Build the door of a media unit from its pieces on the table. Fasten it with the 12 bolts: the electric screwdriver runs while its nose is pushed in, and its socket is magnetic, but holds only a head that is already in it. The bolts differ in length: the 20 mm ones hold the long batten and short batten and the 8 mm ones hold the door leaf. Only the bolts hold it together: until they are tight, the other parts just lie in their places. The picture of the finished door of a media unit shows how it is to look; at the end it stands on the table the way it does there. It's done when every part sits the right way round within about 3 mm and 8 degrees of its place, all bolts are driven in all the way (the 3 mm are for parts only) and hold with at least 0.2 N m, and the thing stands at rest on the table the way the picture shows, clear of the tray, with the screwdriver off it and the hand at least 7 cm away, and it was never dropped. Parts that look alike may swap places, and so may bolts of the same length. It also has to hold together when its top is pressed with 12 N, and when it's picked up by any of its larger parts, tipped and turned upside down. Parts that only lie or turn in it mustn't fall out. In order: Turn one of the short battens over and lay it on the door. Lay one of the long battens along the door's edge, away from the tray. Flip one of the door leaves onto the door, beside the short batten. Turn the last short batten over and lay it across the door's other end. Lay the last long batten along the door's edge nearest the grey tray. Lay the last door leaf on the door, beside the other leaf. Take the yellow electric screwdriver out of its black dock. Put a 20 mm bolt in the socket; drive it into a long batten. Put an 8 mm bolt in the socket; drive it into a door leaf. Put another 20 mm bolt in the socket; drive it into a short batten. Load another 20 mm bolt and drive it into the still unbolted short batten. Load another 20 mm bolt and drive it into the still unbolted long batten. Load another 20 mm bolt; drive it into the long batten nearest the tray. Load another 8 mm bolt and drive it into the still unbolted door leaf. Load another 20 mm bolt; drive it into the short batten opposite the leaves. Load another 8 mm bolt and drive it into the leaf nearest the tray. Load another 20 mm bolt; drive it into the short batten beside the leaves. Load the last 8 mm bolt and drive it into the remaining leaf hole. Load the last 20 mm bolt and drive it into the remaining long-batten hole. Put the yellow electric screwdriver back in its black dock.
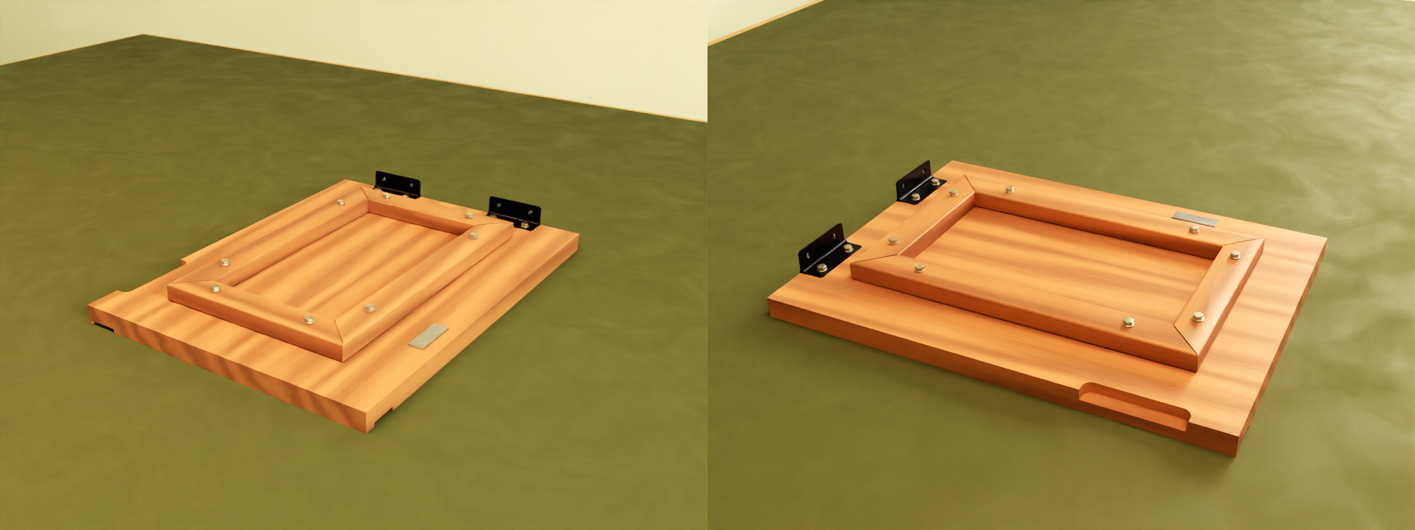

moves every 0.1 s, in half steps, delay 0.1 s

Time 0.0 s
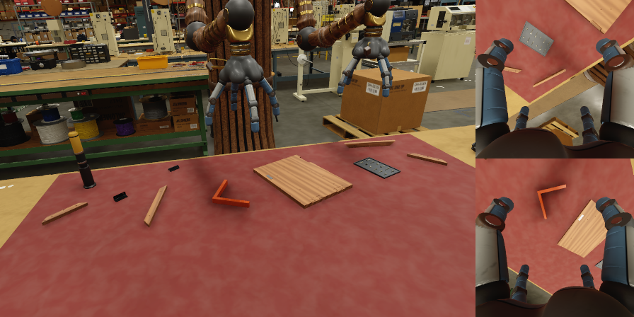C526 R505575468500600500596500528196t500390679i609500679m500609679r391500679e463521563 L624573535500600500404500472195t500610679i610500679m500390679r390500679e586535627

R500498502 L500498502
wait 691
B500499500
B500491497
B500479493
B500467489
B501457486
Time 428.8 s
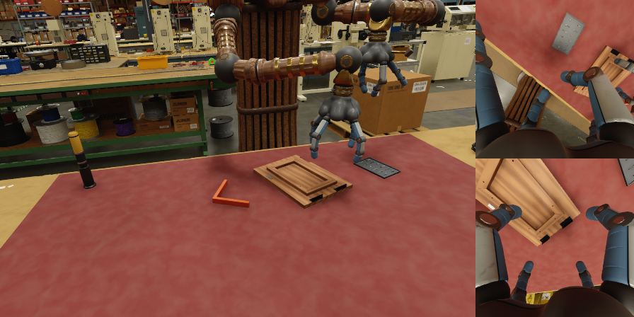C526 R578607476494600496554500416162t500407679i588500679m500589679r412500679e493548529 L629577534500600500517500402040t500530679i646500658m500470679r354500657e709513601

R438418536502498500500t500508500i488500500m500489500r512500500e427428481
R436424534504498500500t500509500i488500500m500489500r512500500e421406481
R429432533504496500500t500509500i488500500m500489500r512500500e424420491
R423444531504496500500t500509500i490500500m500489500r511500500e422432501
R415460532504496500500t500509500i495500500m500495500r505500500e419448510
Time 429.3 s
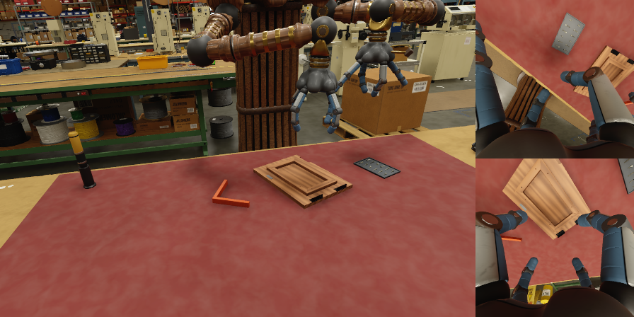C526 R561588485495600495557499418133t500420679i570500679m500573679r430500679e470531526 L629577534500600500517500402040t500530679i646500658m500470679r354500657e709513601

R405478534504496502500t500509500i496500500m500495500r504500500
R400492536504496500500t500510500m500496500e413500531
R397498535504496500500t500503500i493500499m500493499r507500499
R397500533504496500500t500511498i480500496m500479496r520500496
R399502534504494500500t500520496i470500492m500469492r530500492e415496545
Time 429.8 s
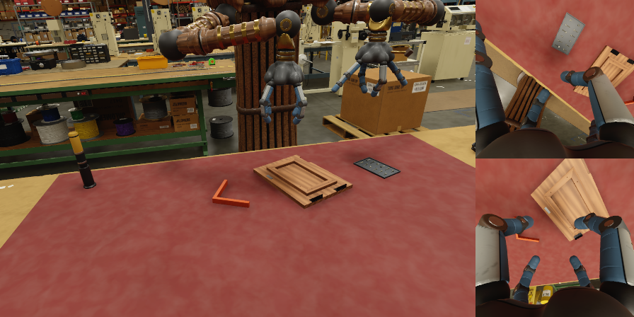C526 R533584494496600496561500420107t500433679i559500678m500560678r441500678e440526535 L629577534500600500517500402040t500530679i646500658m500470679r354500657e709513601

R399502534t500502500i506500501m500505501r494500501e411462547
R395498533502496502500e412462553
R393494529502494500500 Le497494494
R394498527
R396498523502496500500e432498567
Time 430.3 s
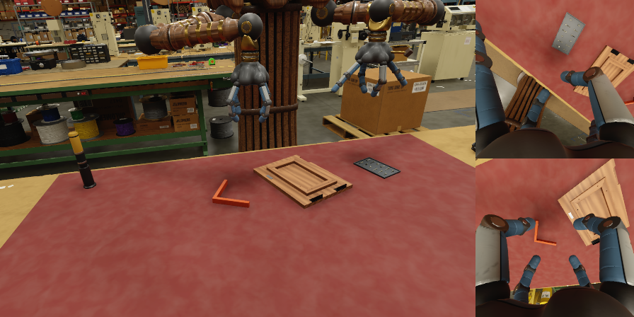C526 R505584502496600497564500423109t500436679i564500679m500564679r436500679e414521552 L629577534500600500517500402040t500530679i646500658m500470679r354500657e709512601

R400500522502494502500
R402500520502496502500
R402500520502496500500e446498571
R402498520502496500500
R400500520502496500500
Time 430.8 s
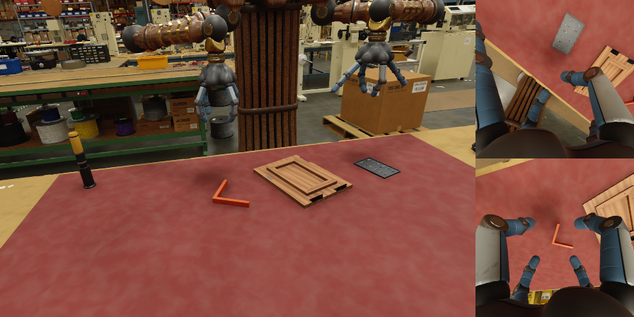C526 R480584507497600498568500426110t500436679i564500679m500564679r436500679e400521569 L629577534500600500517500402040t500530679i646500658m500470679r354500657e709512601

R397502518502496500500e459498574
R397498514500496500500
R397496512500494502500
R399496514e473492564
R399496512500496500500 Le498508496
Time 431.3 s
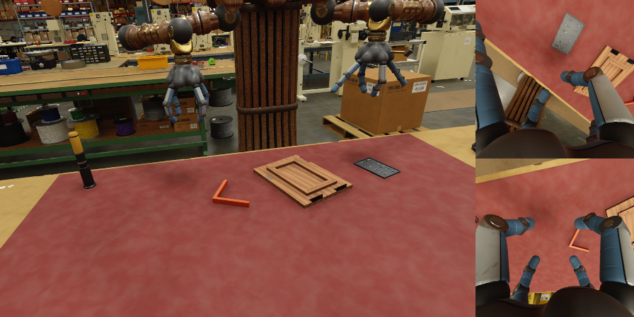C526 R449584511498600498571501430110t500436679i564500679m500564679r436500679e387520595 L628577534500600500517500402040t500530679i646500658m500470679r354500657e709511601

R397498510500496500500
R396498509500496500500e484492550
R398494508500496502500
R398494506500496502500
R400496502500494500500e494492531
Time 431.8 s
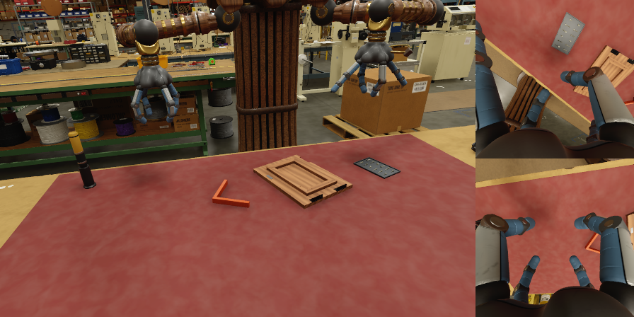C526 R420584512499600499574500433110t500436679i564500679m500564679r436500679e382518610 L628577534500600500517500402040t500530679i646500658m500470679r354500657e709513600

R399500500
R399500498500496502500
R397502496500496502500e497494508
R399498496500496502500
R403496494500496502500
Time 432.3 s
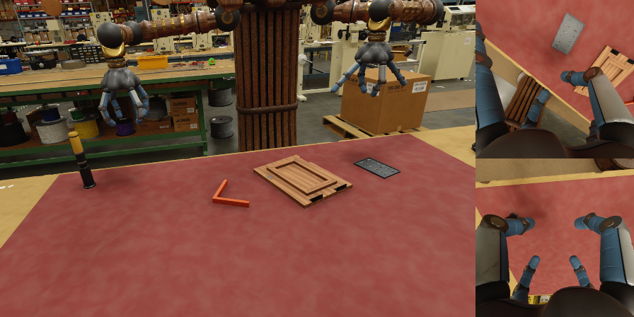C526 R394585511500600500577500436110t500435679i564500679m500564679r436500679e381517615 L628577534500600500517500402040t500530679i646500658m500470679r354500657e709513600

R402498492498496502500e501492490
R400500490498496500500
R400500486498496500500
R401502482500496502500
R407504481500496504500
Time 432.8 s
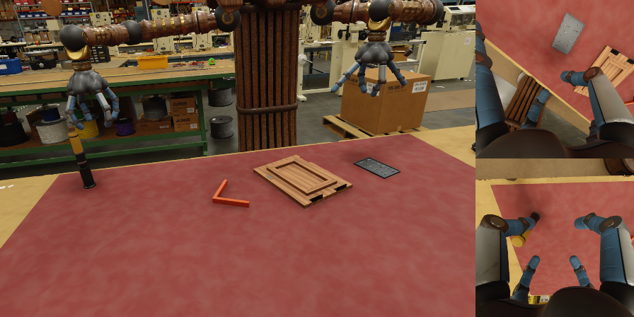C526 R367585508501600500580499440110t500435679i564500679m500564679r436500679e381516613 L628577534500600500517500402040t500530679i646500658m500470679r354500657e709513600

R417510484498496502500
R434520488498496502500
R450532490
R473546491
R489554495
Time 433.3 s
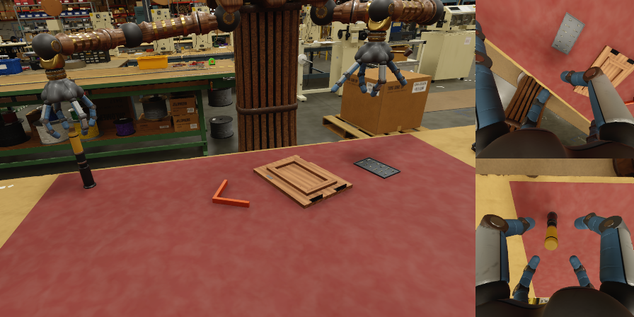C526 R347591504501600500582499443110t500435679i564500679m500564679r436500679e384518602 L628577534500600500517500402040t500530679i646500658m500470679r354500657e709513601

R498554498
R500546502e505520491
R502532504
R504518503
R502508502
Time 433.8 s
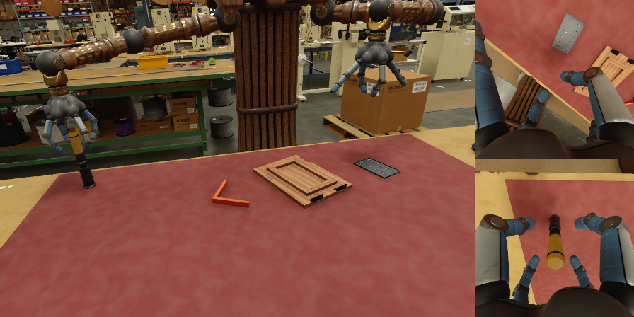C526 R346604504500600500582500442110t500435679i564500679m500564679r436500679e385525600 L628577534500600500517500402040t500530679i646500658m500470679r354500657e709513601

hold
hold
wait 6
Ri499500500m500499500r501500500
R504502502t500506500i494500500m500494500r506500500
R504510502t500511500i488500500m500488500r512500500
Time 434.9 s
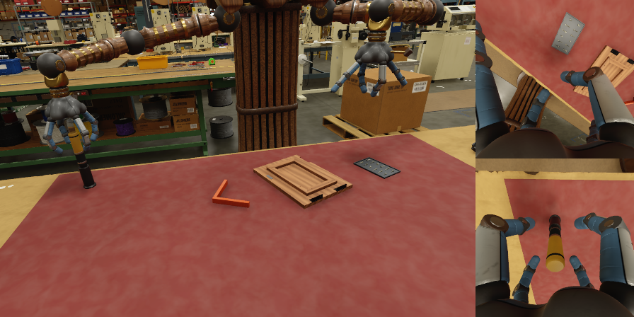C526 R346605503500600500582500442109t500436679i564500679m500564679r436500679e386525600 L628577534500600500517500402040t500530679i646500658m500470679r354500657e709513601

R504520502t500512500i488500500m500488500r512500500
R502528500t500512500i488500500m500487500r512500500
R502532498t500511500i488500500m500487500r512500500
R503536496t500511500i488500500m500487500r512500500
R504534498t500501500i498500500m500498499r502500500
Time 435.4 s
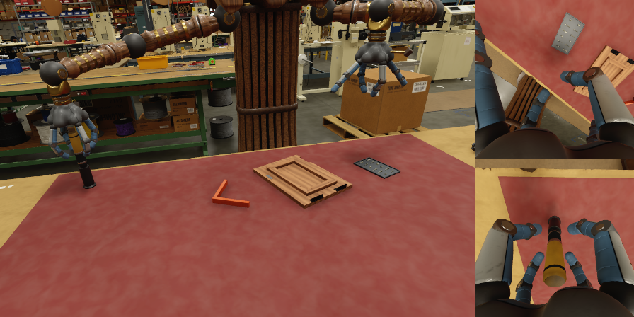C526 R346612503500600500582500442072t500454679i546500679m500546679r453500679e387529599 L628577534500600500517500402040t500530679i646500658m500470679r354500657e709513601

R502526500t500508498i488500496m500487496r512500496
R502518502t500518493i474500489m500474489r526500489
R502510502t500528488i462500481m500462481r538500481
R500504502t500523489i469500484m500469483r531500484
Rt500510496i484500493m500484492r517501492e503494492
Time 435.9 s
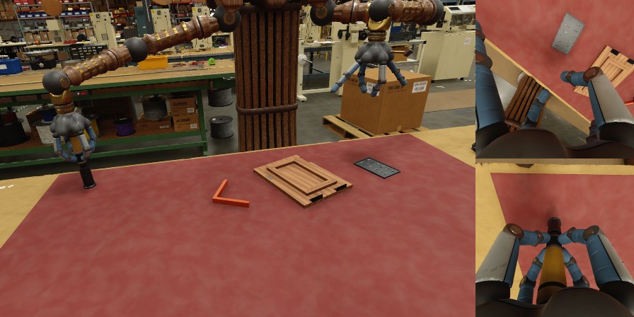C526 R347619502500600500582500442027t500475672i522499670m500521670r477498671e388533597 L628577534500600500517500402040t500530679i646500658m500470679r354500657e709513601

Rt500484508i519501510m500520510r482502509
Rt500481509i522501511m500524511r479502510
Rt500480508i525501510m500526510r477502509
Rt500496501i507500502m500508502r493500502
Rt500504498i497500498m500497498r503500498
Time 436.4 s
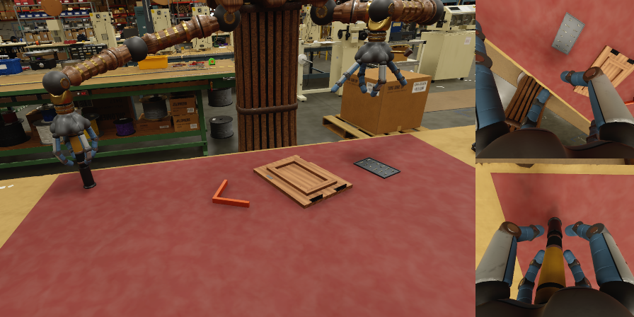C526 R346619502500600500582500442069t500456681i545500682m500545681r456500681e388532597 L628577534500600500517500402040t500530679i646500658m500470679r354500657e709513601

R502496504t500506498m500493497
R502498502i496500498
R502502502r502500500
R502504502m500499500
R500502502
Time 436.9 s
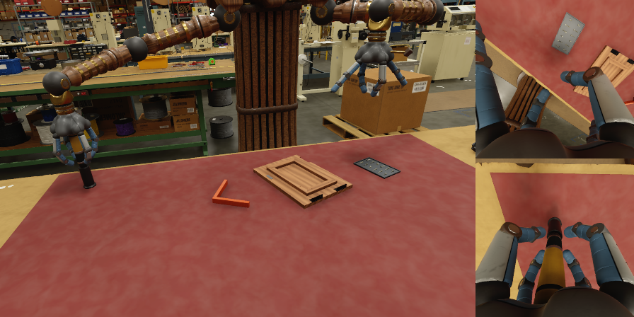C526 R347620502500600500582500442057t500462679i538500679m500538679r462500679e388533597 L628577534500600500517500402040t500530679i646500658m500470679r354500657e709513601

R502502502
R502502502
R502502502
R502502504
R502504504
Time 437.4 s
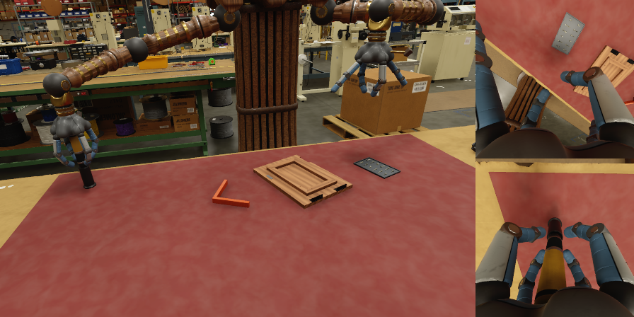C526 R346621502500600500582500442056t500462679i538500679m500538679r462500679e389533596 L628577534500600500517500402040t500530679i646500658m500470679r354500657e709513601

hold
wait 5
Rt500505500i495500500m500495500r505500500
hold
Rt500505500m500495500r506500500
Rt500505500i495500500m500495500r506500500
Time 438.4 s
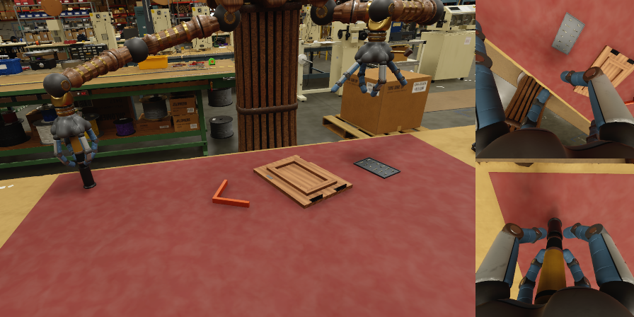C526 R346621502500600500582500442050t500466679i535500679m500535679r465500679e389534596 L628577534500600500517500402040t500530679i646500658m500470679r354500657e709513600

Rt500505500i495500500m500495500r506500500
Rt500505500i495500500m500495500r506500500
Rt500505500i495500500m500495500r506500500
Rt500505500i495500500m500495500r506500500
Rt500505500i495500500m500495500r506500500
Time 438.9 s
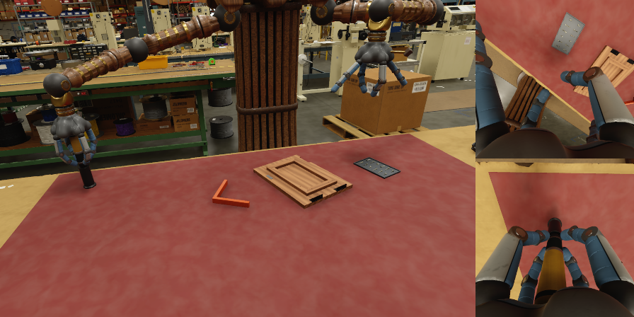C526 R346621502500600500582500442035t500473679i529500679m500528679r473500679e389534596 L628577534500600500517500402040t500530679i646500658m500470679r354500657e709513600

Rt500501500i495500500m500495500r503500499
Ri495500500m500494500r501500499
Rt500505497i494500497m500494497r509499496
Rt500517492i480500488m500480488r524500487
Rt500526485i467500478m500467477r537500476
Rt500528482i463500474m500463473r540500472
hold
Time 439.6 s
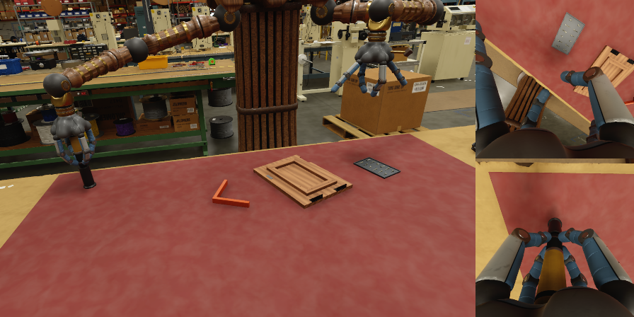C526 R346621502500600500582500442026t500477679i523500678m500522679r478501679e389534596 L628577534500600500517500402040t500530679i646500658m500470679r354500657e709513600

Rt500527483
Rm499463474
hold
R502498502
R502494502
R502484504r539499473
R502472504
R502454502
R502444502
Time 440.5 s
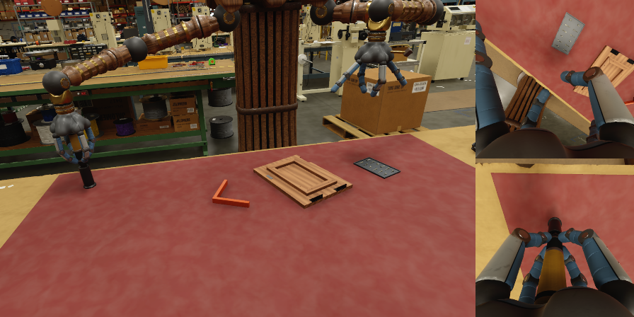C526 R346618502500600500582500442025t500478678i523500678m500522678r478501679e388533597 L628577534500600500517500402040t500530679i646500658m500470679r354500657e709513601

R502434502
R502428502e494462497
R502428502
R500436504
R500450504
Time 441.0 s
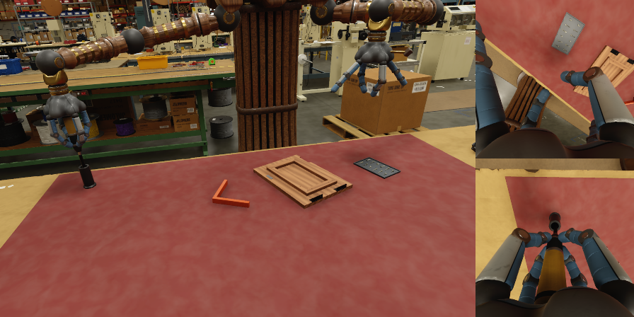C526 R346601502500600500582500442025t500478678i523500678m500522678r478501679e386524599 L628577534500600500517500402040t500530679i646500658m500470679r354500657e709513601

R502466502
R502480502
hold
hold
Ri463499474
hold
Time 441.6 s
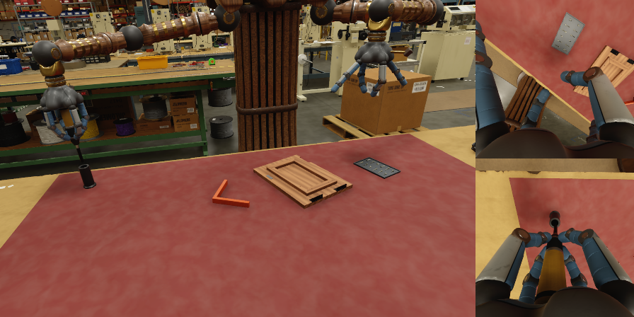C526 R346595502500600500582500442025t500478678i523500678m500522678r478501679e385521599 L628577534500600500517500402040t500530679i646500658m500470679r354500657e709513601

hold
hold
hold
hold
Rr539498473
hold
hold
Rm498463473
hold
hold
hold
hold
hold
hold
hold
hold
hold
Ri463498474
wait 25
Ri463498473
hold
hold
hold
hold
Rr538498474
hold
hold
hold
hold
hold
hold
hold
Rt499527483
Rt499527483
Rt499527483
Rt499527483
Rt499527483i463497473
Rt499527483
Rt499527483
Rt499527483
Rt499527483
Rt499527483
Rt499527483
Rt499527483
Rt499527483
Rt499527483
Rt499527483
Rt499527483
Rt499527483
Rt499527483
Rt499527483
Rt499527483
Rt499527483
Rt499527483
Rt499527483
Rt499527483
Rt499527483
Rt499527483
Rt499527483
Rt499527483
Rt499527483
Rt499527483
Rt499527483
Rt499527483
Rt499527483
Rt499527483
Rt499527483
Rt499527483
Rt499527483
Rt499527483
Rt499527483
Rt499527483
Rt499527483
Rt499527483
Rt499527483
Rt499527483
Rt499527483
Rt499527483
Rt499527483
Rt499527483
Rt499527483
Rt499527483
Rt499527483
Rt499527483
Rt499527483
Rt499527483
Rt499527483
Rt499527483
Rt499527483
Rt499527483
Rt499527483
Rt499527483
Rt499527483
Rt499527483
Rt499527483
Rt499527483
Rt499527483
Rt499527483
Rt499527483
Rt499527483
Rt499527483
Rt499527483
Rt499527483
Rt499527483
Rt499527483
Rt499527483
Rt499527483
Rt499527483
Rt499527483
Rt499527483
Rt499527483
Rt499527483
Rt499527483
Rt499527483
Rt499527483
Rt499527483
Rt499527483
Rt499527483
Rt499527483
Rt499527483
Rt499527483
Rt499527483
Rt499527483
Rt499527483
Rt499527483
Rt499527483
Rt499527483
Rt499527483
Rt499527483
Rt499527483
Rt499527483 Lt500506502m500494502
Rt498527483 Lt500528507m500472507
Rt498527484 Lt500552507m500443506
Rt498527484 Lt500563500m500432498
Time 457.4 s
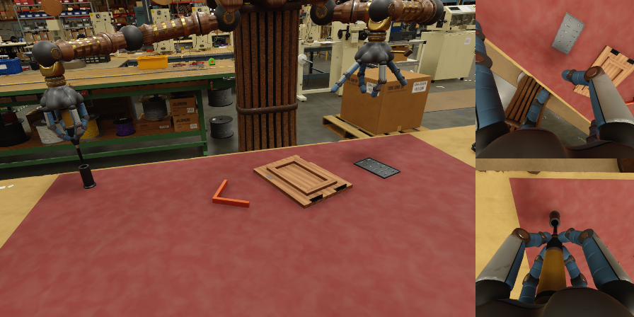C526 R346595502500600500582500442025t500477678i523500678m500522678r478500679e385521599 L628577534500600500517500402057t500539682i646500658m500462682r354500657e709513601

Rt498527483 Lt500549494m500446493
Rt498527483 Lt500530493
Rt498527483 Lt500514495
Rt498527483
Rt498527483
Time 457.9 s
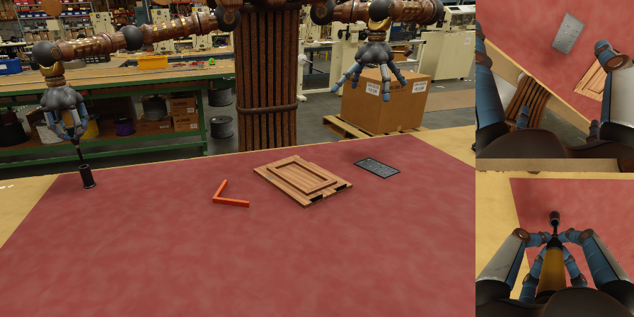C526 R346595502500600500582500442025t500477679i523500678m500522678r478500679e385521599 L628577534500600500517500402195t500609680i646500658m500391680r354500657e709513601

Rt498527483
Rt498527483 Lt500499500
Rt498527483
Rt498527483
Rt498527483
Rt498527483
Rt498527483
Rt498527483
Rt498527483
Rt498527483
Rt498527483
Rt498527483
Rt498527483
Rt498527483
Rt498527483
Rt498527483i464497474
Rt498527483
Rt498527483
Rt498527483
Rt498527483
Rt498527483
Rt498527483
Rt498527483
Rt498528483
Rt498528483
Rt498527483
Rt498527483
Rt498527483r538497474
Rt498528483
Rt498527483
Rt498527483
Rt498527483
Rt498527483
Rt498527483
Rt498527483
Rt498527483
Rt498527483
Rt498527483
Rt498527483
Rt498527483
Rt498527483
Rt498527483
Rt498527483
Rt498527483
Rt498527483
Rt498527483
Rt498527483
Rt498527483r538498474
Rt498527483
Rt498527483
Rt498528482 L502502502500496500500t500494501m500505500
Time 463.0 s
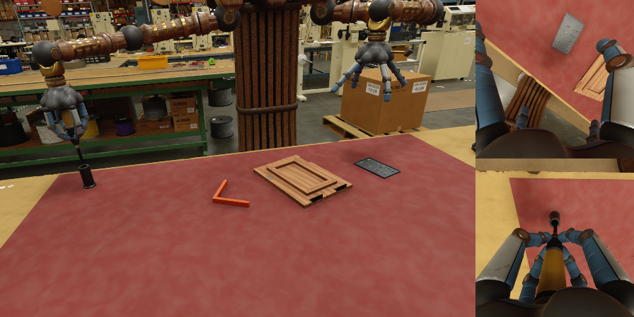C526 R346595502500600500582500442025t500477679i523500678m500522678r478500679e385521599 L628577534500600500517500402195t500610678i646500658m500390679r354500657e709513601

Rt498528482 L504506500500488500500t500488501m500510500
Rt498527483 L505514495500476500500t500488500m500511499
Rt498527483 L509524493500462500500t500491499m500510499
Rt498527483 L511534491498450500500t500494499m500511499
Rt498527483 L513540488498438500500t500495500m500512500e496524498
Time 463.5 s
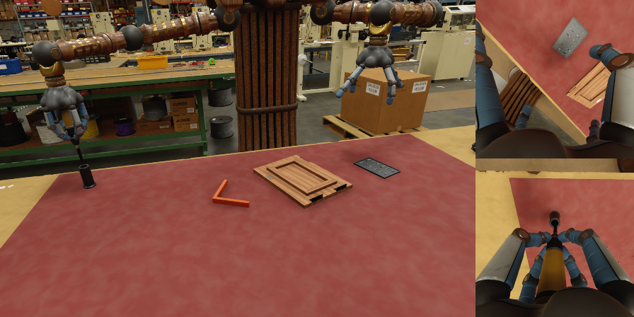C526 R346595502500600500582500442025t500477679i523500678m500522678r478500679e385521599 L629581532500600501540501408171t500596679i646500658m500404679r354500657e708515600

Rt498528482 L514544486500432500500t500494500m500513500
Rt498528482 L512546486500430500500t500493500m500513500
Rt498527483 L510548485498430500500t500492500m500513500e493536495
Rt498527483e501496492 L512546484498430500500t500492500m500513500
Rt498527483 L514544484500430500500t500492500m500512500
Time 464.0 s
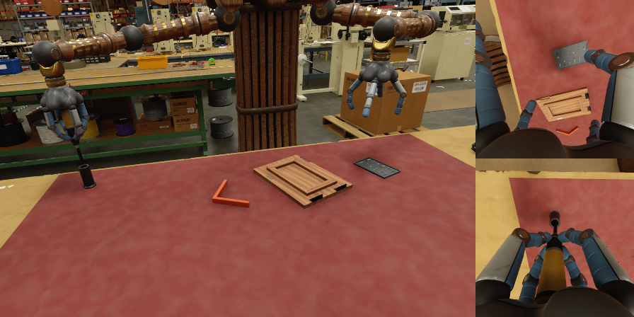C526 R346596502500600500582500442025t500477679i523500678m500522678r478500679e385521599 L632594528500600500588500452142t500585679i646500658m500424679r354500657e708524601

Rt498528482 L514544484500430500500t500492500m500512500
Rt498528482 L514548484498430498500t500492500m500512500
Rt498527483 L514546482498430498500t500491500m500512500
Rt498527483 L512546482498430500500t500491500m500512500
Rt498527483 L512544484500430500500t500489500m500512500e486540498
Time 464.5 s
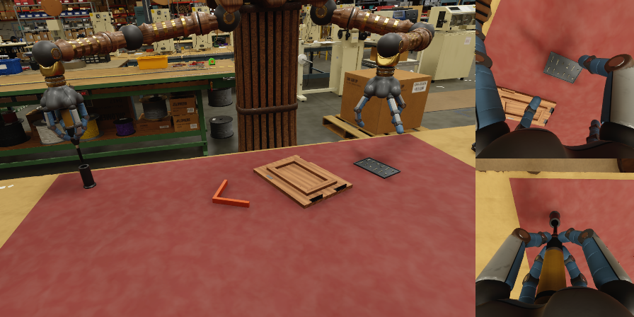C526 R346595502500600500582500442025t500477679i523500678m500522678r478500679e385520599 L636607522500600500598500518110t500572679i646500658m500442679r354500657e705535601

Rt498528482 L514544484500430500500t500488500m500512499
Rt498528482 L512546482498430498500t500488500m500512494
Rt498527483 L510548483498430498500t500488500m500511490
Rt498527483 L512546482498430500500t500488500m500511486e479542496
Rt498527483 L512544484498430500500t500488498m500511490
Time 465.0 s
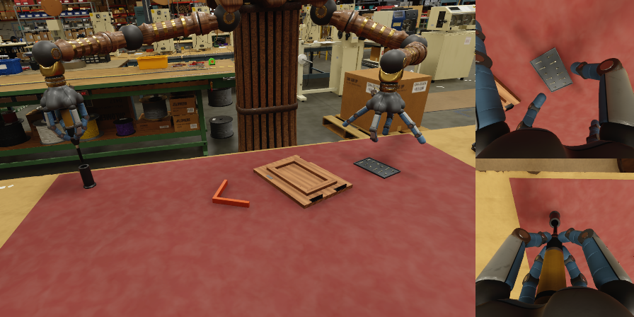C526 R346595502500600500582500442025t500477679i523500678m500522678r478500679e385520599 L639621516500600501560500580069t500552679i646500658m500462669r354500657e700550602

Rt498528482 L512544484498430500500t500488492m500511494
Rt498528482 L512546484500432500500t500489489m500510498
Rt498527483 L512548486500434500500t500488487m500506499e475540497
Rt498527483 L511546489498442498500t500488492m500503500
Rt498527483 L509540491498456498500
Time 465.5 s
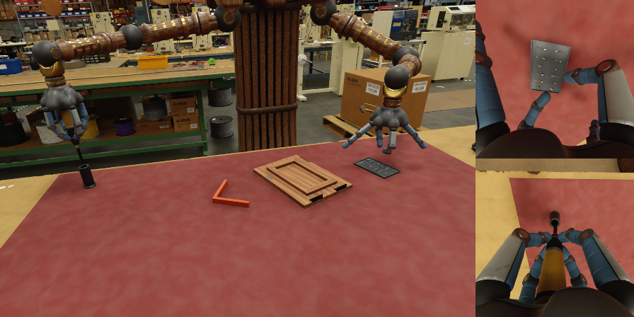C526 R346595502500600500582500442025t500477679i523500678m500522678r478500679e385521599 L642634512500600501501499600038t500532664i646500658m500475663r354500657e694562603

Rt498528482 L505532493498470500500t500494498
Rt498528482 L503524496498482500500t500496499
Rt498527482 L502514500t500504501i498500501m500506497r502500502
Rt498527483 Lt500497496i494500505m500515490r507500506
Rt498527483 L502500502500500500500t500498500i501500499m500499500r500500501
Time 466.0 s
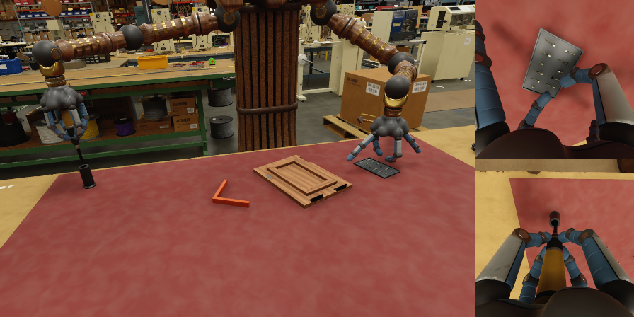C526 R346595502500600500582500442025t500477679i523500678m500522678r478500679e385521600 L643640510500600500486500599028t500528663i643500659m500481660r356500659e691566603

Rt498527483
Rt498527483 Lr496500497
Rt498527483
Rt498527483 Lm500499501
Rt498527483
Rt498527483
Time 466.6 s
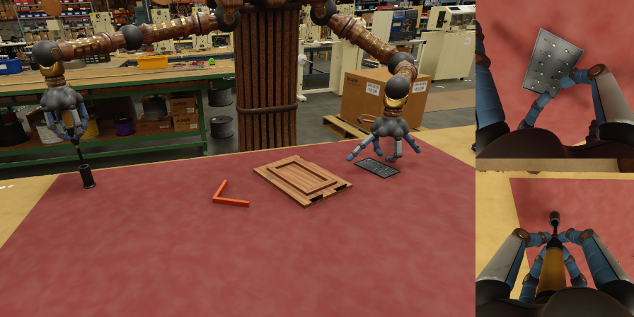C526 R346595502500600500582500442025t500477679i523500678m500522678r478500679e385521599 L643640510500600500486500599030t500525663i646500658m500475663r354500658e691566603

Rt498527483
Rt498527483
Rt498527483
Rt498527483
Rt498527483
Rt498527483
Rt498527483
Rt498527483
Rt498527483
Rt498527483
Rt498527483
Rt498527483
Rt498527483
Rt498527483
Rt498527483
Rt498527483
Rt498527483
Rt498527483
Rt498527483
Rt498527483
Rt498527483
Rt498527483
Rt498527483
Rt498527482
Rt498527482
Rt498527483
Rt498527483
Rt498527483i464496474
Rt498527483
Rt498527483
Rt498527483
Rt498527483
Rt498527483
Rt498527483
Rt498527483
Rt498527483
Rt498527483
Rt498527483
Rt498527483
Rt497527483
Rt497527483
Rt497527483
Rt497527483
Rt497527483
Rt497527483
Rt497527483
Rt497527483
Rt497527483
Rt497527483
Rt497527483
Rt497527483
Rt497527483
Rt497527483 L502500504t500497500m500503500
Rt497527483 L502504504t500491500m500508500
Rt497527483 L502510504498498500500t500497500m500503500
Rt497527483 L504520502498496500500t500495496i497500503m500508495r502500502
Rt497527483 L504528502500496500500t500490492i493500506m500517488r505500504
Rt497527483 L502530502500496500500t500484488i492500506m500524481r508500507e492506497
